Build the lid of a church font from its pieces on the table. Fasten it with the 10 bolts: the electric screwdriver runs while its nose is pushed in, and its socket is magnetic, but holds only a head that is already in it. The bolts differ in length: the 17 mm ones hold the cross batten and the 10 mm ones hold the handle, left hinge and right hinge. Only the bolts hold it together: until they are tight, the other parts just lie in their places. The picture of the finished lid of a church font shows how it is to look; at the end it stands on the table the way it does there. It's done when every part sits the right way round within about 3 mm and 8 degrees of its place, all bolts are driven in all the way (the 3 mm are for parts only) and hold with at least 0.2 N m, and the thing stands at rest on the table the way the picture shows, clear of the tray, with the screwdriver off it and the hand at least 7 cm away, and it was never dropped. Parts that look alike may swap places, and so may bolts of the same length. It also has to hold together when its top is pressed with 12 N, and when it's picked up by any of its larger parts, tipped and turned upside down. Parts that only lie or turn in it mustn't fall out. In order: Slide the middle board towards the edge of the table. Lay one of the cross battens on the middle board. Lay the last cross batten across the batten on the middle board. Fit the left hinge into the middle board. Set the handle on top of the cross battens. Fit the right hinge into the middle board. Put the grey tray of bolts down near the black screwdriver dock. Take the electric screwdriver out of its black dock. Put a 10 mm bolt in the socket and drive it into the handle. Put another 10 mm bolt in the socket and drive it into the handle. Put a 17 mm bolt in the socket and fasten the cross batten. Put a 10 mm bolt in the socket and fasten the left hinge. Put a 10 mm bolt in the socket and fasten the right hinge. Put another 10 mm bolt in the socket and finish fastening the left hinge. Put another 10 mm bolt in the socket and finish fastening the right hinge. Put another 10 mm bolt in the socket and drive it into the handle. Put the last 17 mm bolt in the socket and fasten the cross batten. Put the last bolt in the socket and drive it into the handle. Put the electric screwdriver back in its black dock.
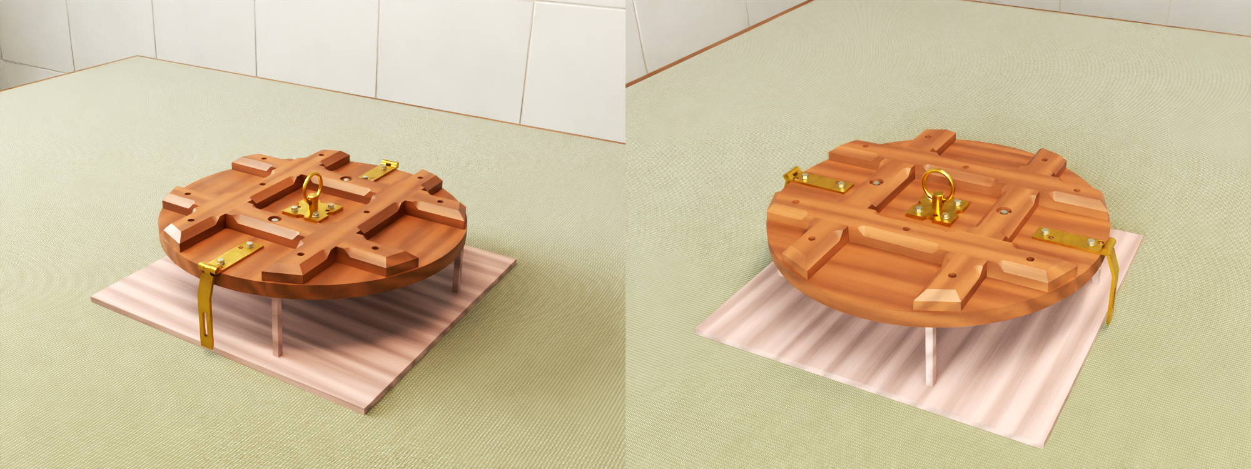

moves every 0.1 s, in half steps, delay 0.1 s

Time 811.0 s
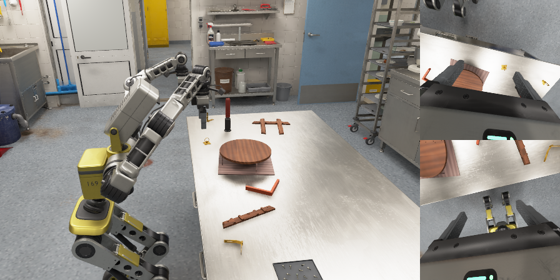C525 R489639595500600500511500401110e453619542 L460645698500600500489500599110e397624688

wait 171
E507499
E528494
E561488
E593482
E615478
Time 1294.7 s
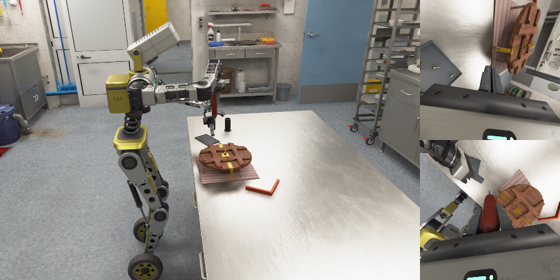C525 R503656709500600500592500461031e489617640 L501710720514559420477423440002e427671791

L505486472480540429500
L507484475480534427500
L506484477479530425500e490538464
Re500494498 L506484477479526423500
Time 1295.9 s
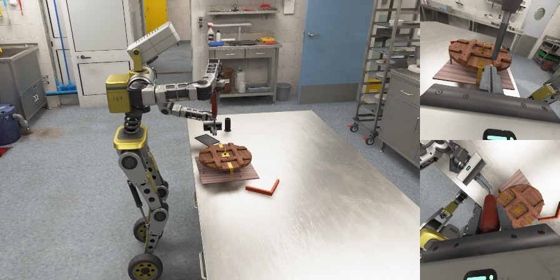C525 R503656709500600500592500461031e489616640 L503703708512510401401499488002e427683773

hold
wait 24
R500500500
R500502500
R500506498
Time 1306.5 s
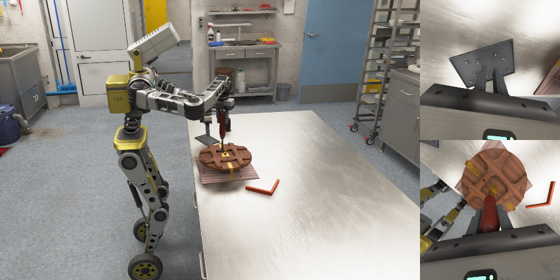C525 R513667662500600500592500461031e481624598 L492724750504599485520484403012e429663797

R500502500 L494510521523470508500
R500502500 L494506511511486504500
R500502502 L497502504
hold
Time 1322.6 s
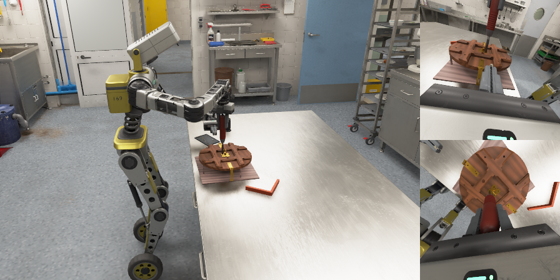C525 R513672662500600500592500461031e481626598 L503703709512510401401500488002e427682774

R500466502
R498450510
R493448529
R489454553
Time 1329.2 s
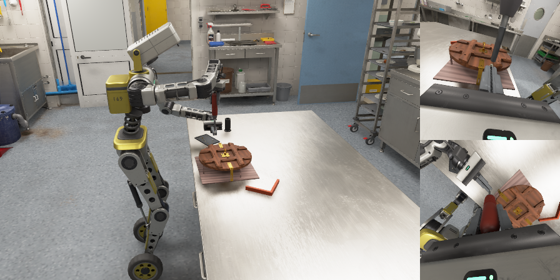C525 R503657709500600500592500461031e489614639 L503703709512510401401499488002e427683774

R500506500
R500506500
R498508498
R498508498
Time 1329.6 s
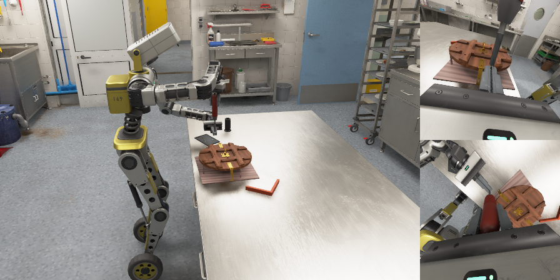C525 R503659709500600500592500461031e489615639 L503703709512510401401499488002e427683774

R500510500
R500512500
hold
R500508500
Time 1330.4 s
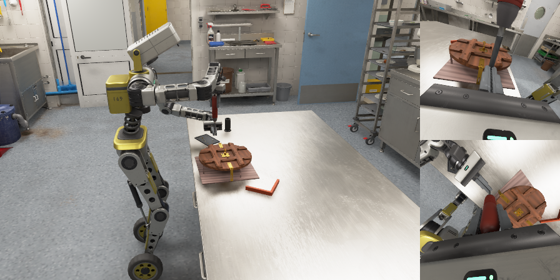C525 R503661709500600500592500461031e489616639 L503703709512511401401499488002e427683774

R500498500
R500500500
hold
hold
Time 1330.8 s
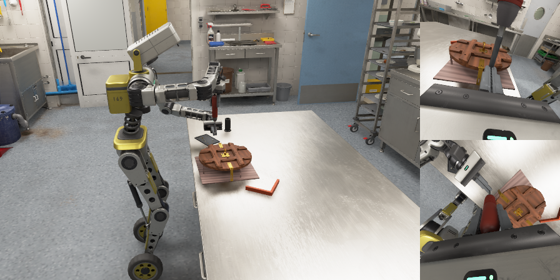C525 R503660709500600500592500461031e489616639 L503703709512510401401500488001e427683774

hold
hold
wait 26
L500500500500500500514
L500500500500500500513
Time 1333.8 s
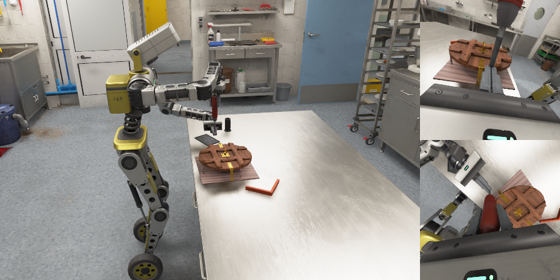C525 R503661709500600500592500461031e489616639 L503703709512510401401499488001e427683774

hold
R500496500
hold
hold
L499500504
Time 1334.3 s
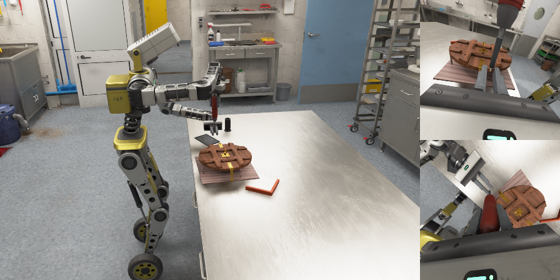C525 R503661709500600500592500461031e489616639 L503703709512510401401500488014e427683774

L497498516
R501496496 L494500532503498505500
R504490491 L490506547511494518500
R508484475 L487514552520490534500
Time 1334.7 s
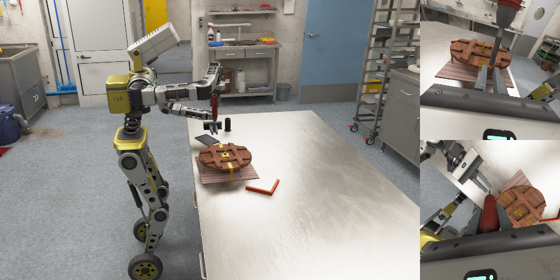C525 R503661709500600500592500461031e489616639 L503703712512511401401498488014e426682776

R515484448 L482524544532486550500
R524488423 L482528533538482562500
R528492410e496496422 L481530529541476566500
R531496408 L478532531541470564500e498456544
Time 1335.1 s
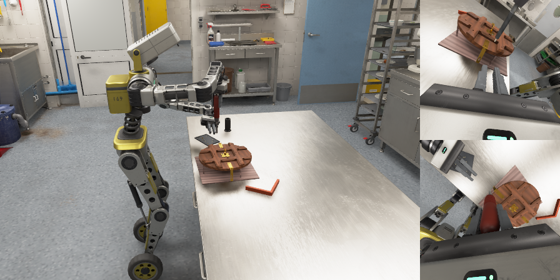C525 R507658696500600501592500461031e489615625 L499708722513541410411464471014e422673790

R533498406 L478530533542464560500
R533502404 L478532535542458558500
R533502404 L482528535543452554500
R529510414e479502437 L480530535544448550500
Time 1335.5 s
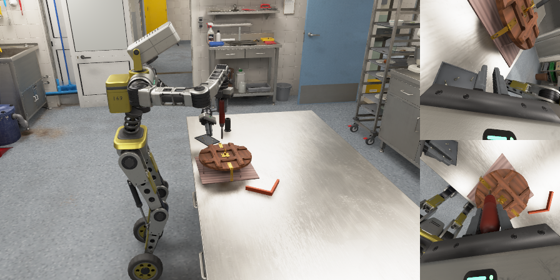C525 R514658678500600501592500461031e487616612 L495714729511568428440447440014e423667796

R524524435 L477528537545446545500e511488506
R513536460e487514471 L477526539544442538503
R505538483 L477526539545438532500e513510496
R503522496e499504496 L479520537546438526492
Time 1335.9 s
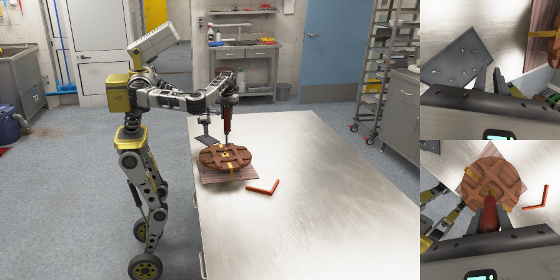C525 R519664664500600500592501461031e483619602 L490721736507591458488459410017e425663798

R498518500 L476524534545438522500
R502500500 L484514532540444515500
R498502500 L486514522530458511500
R500502500 L491508515519474507500
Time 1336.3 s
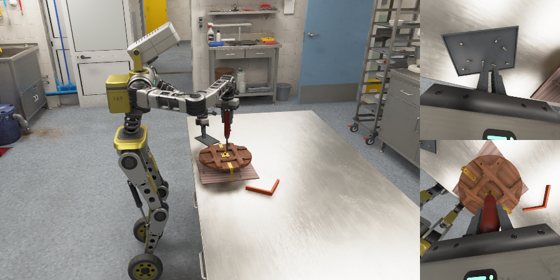C525 R519667663500600500592500461031e483620601 L485725744503600491534491406008e428666795

R500502502
R500502502
hold
hold
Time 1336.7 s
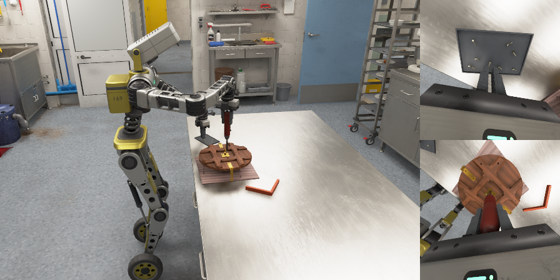C525 R519668663500600500592500461031e483621601 L484726746500600500545500411008e430667793

R500498500
hold
hold
hold
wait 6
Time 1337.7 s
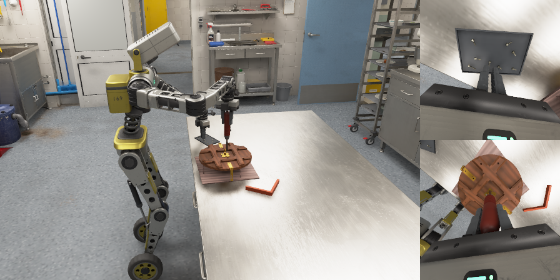C525 R519668663500600500592500461031e483621601 L484726746500600500544500410008e430667793

hold
hold
hold
hold
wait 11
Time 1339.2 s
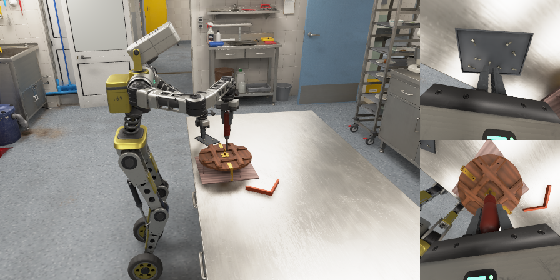C525 R519668663500600500592500461031e483621601 L484726746500600500544500410008e430667793

hold
hold
hold
hold
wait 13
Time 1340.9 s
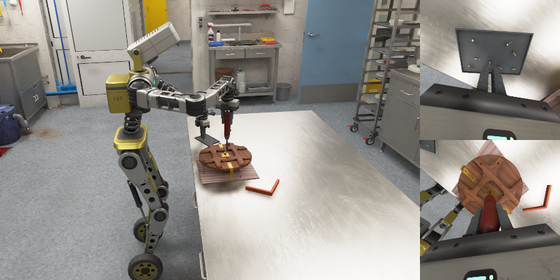C525 R519668663500600500592500461031e483621601 L484726746500600500544500410008e430667793

hold
hold
hold
hold
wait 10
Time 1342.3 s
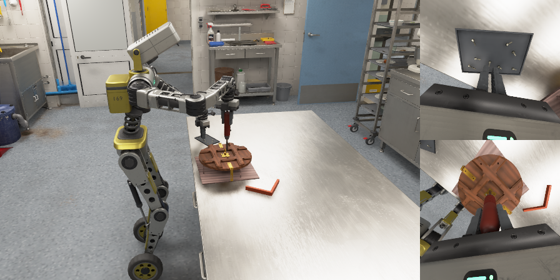C525 R519668663500600500592500461031e483621601 L484726746500600500544500410008e430667793

hold
hold
hold
hold
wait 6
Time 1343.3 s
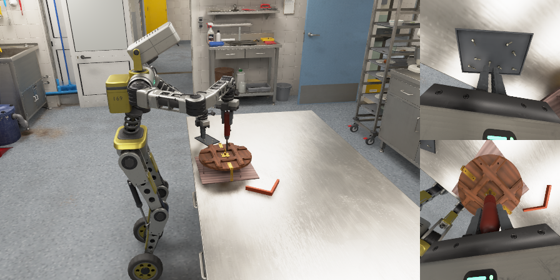C525 R519668663500600500592500461031e483621601 L484726746500600500544500410008e430667793

hold
L500502500
R500500498 L498506502
R500502498 L496512501500502500500
R500504498 L498518502
R500506500 L500520502500502500500
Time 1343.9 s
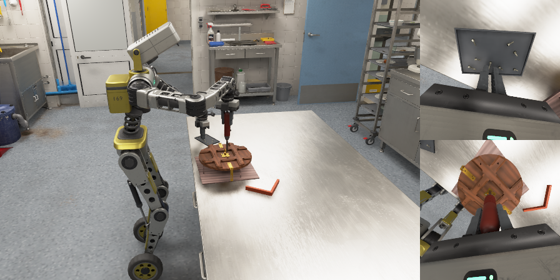C525 R519669663500600500592500461031e483621601 L484727746500600500544500410008e429667793

R500506500 L500514502
R500506502 L500510502
R498504500 L500506500
R498502500 L498504500
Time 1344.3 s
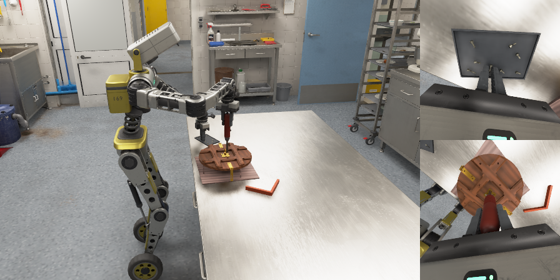C525 R519671663500600500592500461031e483622601 L484730746500600500543500410008e429668793

hold
hold
L500502500500500500492
hold
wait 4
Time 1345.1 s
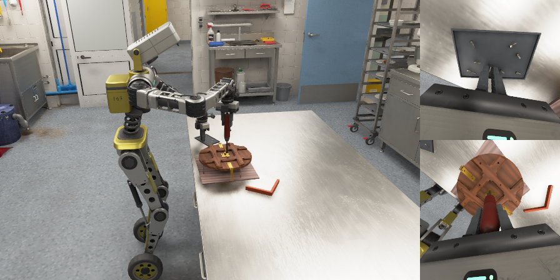C525 R519671663500600500592500461031e482622601 L484730746500600500543500410008e429668792

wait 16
L500500500
L498494500
L500480500498502500500
R500498500 L502460498496504499500
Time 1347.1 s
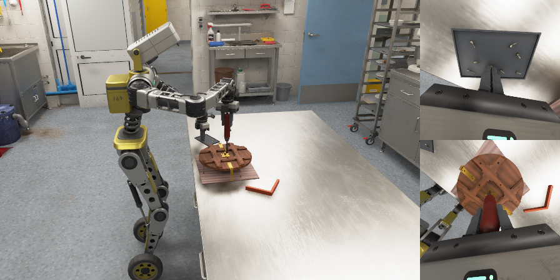C525 R519671663500600500592500461031e482622601 L484730746500600500543500410002e429668793

R502500502 L508452491491514496500
R502502502 L514458480479528492500
R500506500 L518468469466544488500
R500512498 L519476459458554484500
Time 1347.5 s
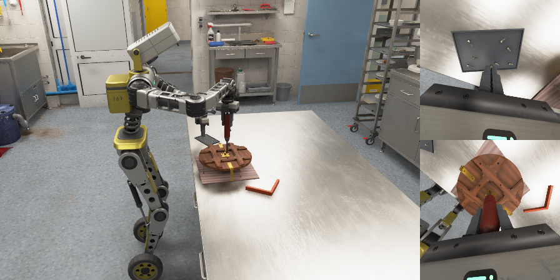C525 R519671663500600500592500461031e483622601 L485721744503600492532491406002e429665795

R500514498 L521484453455558478500
L523484451454558472500
L523482453453556465500
L523480453454554461500
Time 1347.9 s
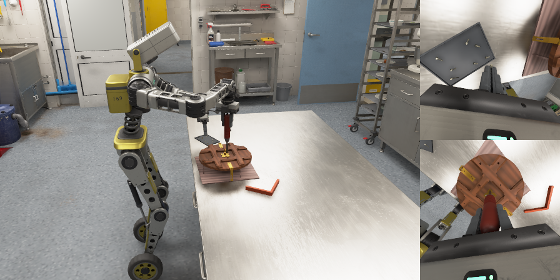C525 R519672663500600500592500461031e483623601 L490717734507591458489459409002e426663798

L523480453457552456500
R500510500 L523480453458548452500
L522478455456542448500
L522478457457538444500
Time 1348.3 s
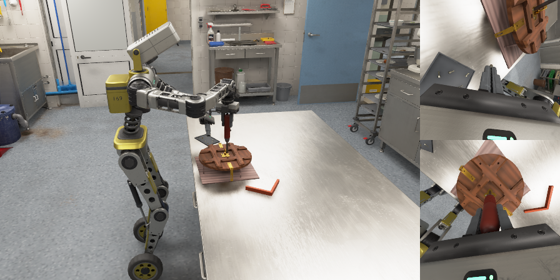C525 R519672663500600500592500461031e483623601 L494713724511569428443445439002e424667796

L522478457458534440500
L522476457459528436500
L521476461459522436500
L520478465461516436500
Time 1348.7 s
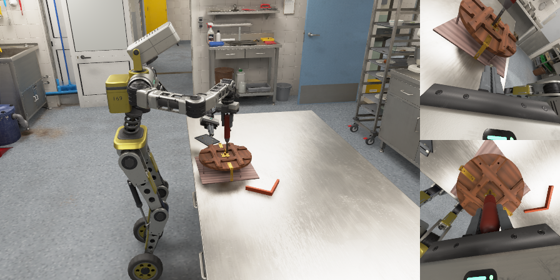C525 R519672663500600500592500461031e483623601 L499707715513537408411464473002e424676786

R500510498 L517482471467512445500
L512488480478508462500
L508492489488504478500
hold
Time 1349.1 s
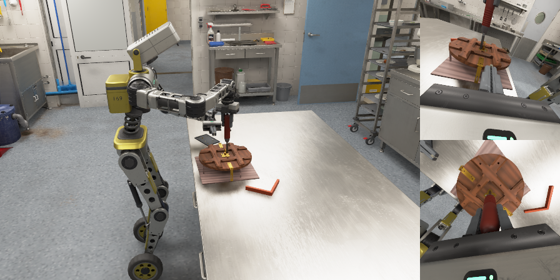C525 R519672663500600500592500461031e483623601 L503704709513508401401496487002e426682774

R500510500
hold
hold
hold
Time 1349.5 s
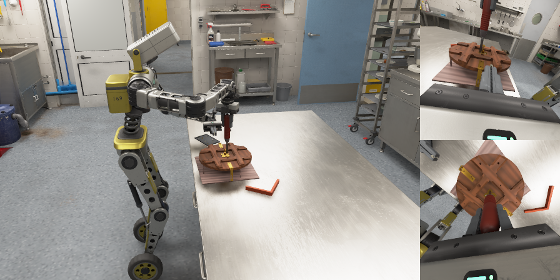C525 R519672663500600500592500461031e483623601 L503703709513505401401500487002e427683773

hold
R500510500
hold
hold
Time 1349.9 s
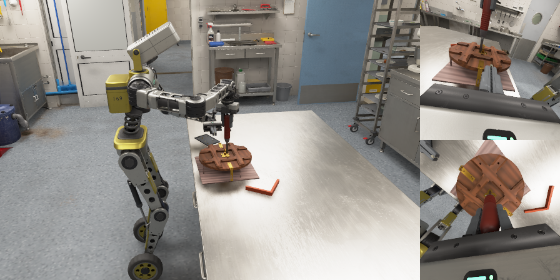C525 R519672663500600500592500461031e483623601 L503703709513505401401500487002e427683773

hold
hold
hold
hold
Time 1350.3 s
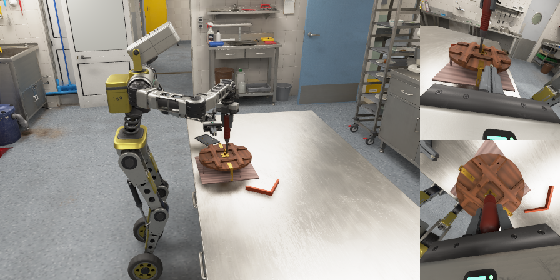C525 R519673663500600500592500461031e483623601 L503703709513505401401500487002e427683773

hold
R500510500
hold
hold
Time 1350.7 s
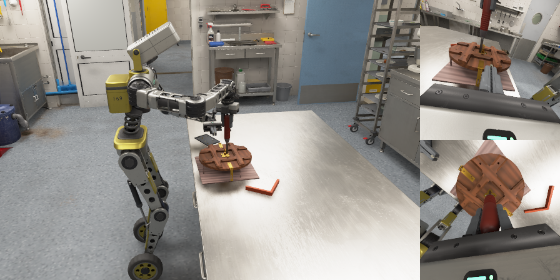C525 R519673663500600500592500461031e483623601 L503703709513505401401500487002e427682773

hold
hold
hold
hold
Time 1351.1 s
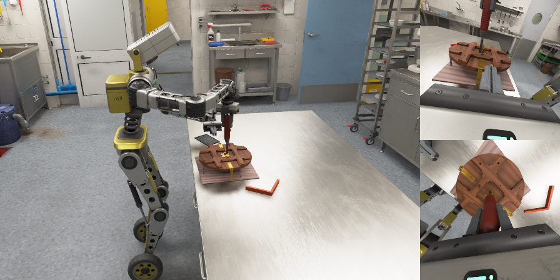C525 R519673663500600500592500461031e483623601 L503703709513505401401500487002e427682773

hold
hold
hold
hold
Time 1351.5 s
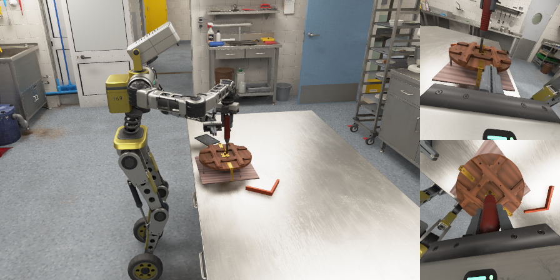C525 R519673663500600500592500462031e483623601 L503703709513505401401500487002e427682773

hold
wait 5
R500506500
R500502500
R502496500
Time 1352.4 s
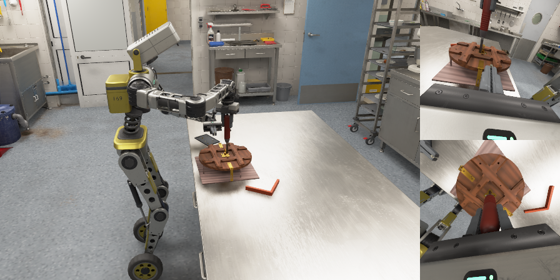C525 R519673663500600500592500461031e483623601 L503703709513505401401500487002e427683773

R502488500
R501472504
R496450509
R489444528
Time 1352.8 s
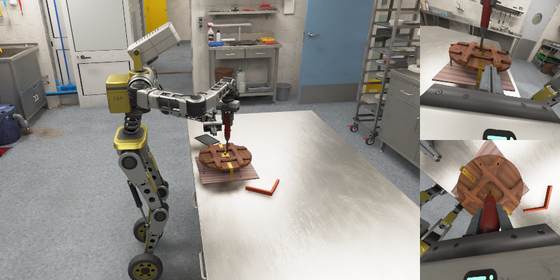C525 R519667664500600500592500461031e483621602 L503703709512505401401500487002e427683773

R481450547 L500500500
R476464569e518476550
R471472584 Le501502494
R470478590
